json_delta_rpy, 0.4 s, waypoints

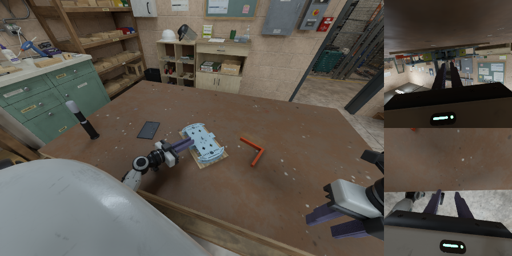R 386 -205 143, 0 0 -100, 9 -100 0, 44. L 501 290 62, 95 -28 -16, 28 96 -3, 14. Base. Head 33 43. Camera 140 45 558, 61 40 -68, 54 -84 0

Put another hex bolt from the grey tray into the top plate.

{"right": {"position": {"x": -0.1, "y": 0.0, "z": 0.0}}, "left": {"position": {"x": -7.2, "y": 31.5, "z": 28.7}, "rotation": {"roll": 18.5, "pitch": 2.8, "yaw": -3.8}, "grip": 0.14}}
